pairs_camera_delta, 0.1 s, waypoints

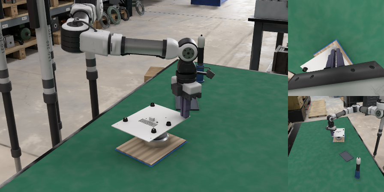R 140 59 1248, 1 91 40, 48 35 -80, 5. Base. Camera 670, -1 -92 -40

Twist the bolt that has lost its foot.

position x=-1 y=-2 z=-1 rotation rx=-1.0 ry=-47.2 rz=-20.7 grip=-5 | base forward=+0 left=+0 turn_left=+0.0
